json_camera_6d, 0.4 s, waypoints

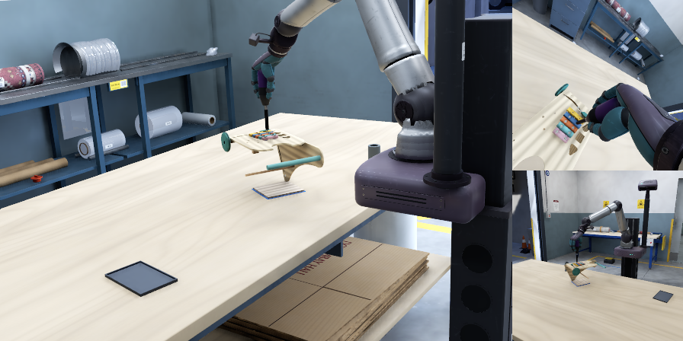R 24 -226 1918, 6 96 28, -58 -19 79, 26, tips 15 25 124, 21 66 126, 4 66 125, -13 59 122, -28 61 109. Base. Camera 622, -6 -96 -28
{"arm": {"position": [0.024, -0.226, 1.918], "rotation": [-0.814, 0.206, -0.543, -0.578, -0.193, 0.793], "gripper": 0.026, "thumb": [0.015, 0.025, 0.124], "index": [0.021, 0.066, 0.126], "middle": [0.004, 0.066, 0.125], "ring": [-0.013, 0.059, 0.122], "little": [-0.028, 0.061, 0.109]}, "base": [0.000, 0.000, 0.000]}

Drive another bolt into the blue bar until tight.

{"arm": {"position": [0.023, -0.228, 1.918], "rotation": [-0.815, 0.203, -0.542, -0.576, -0.185, 0.796], "gripper": 0.011, "thumb": [0.018, 0.061, 0.110], "index": [0.020, 0.044, 0.118], "middle": [0.005, 0.054, 0.121], "ring": [-0.013, 0.059, 0.122], "little": [-0.028, 0.061, 0.109]}, "base": [0.000, 0.000, 0.000]}
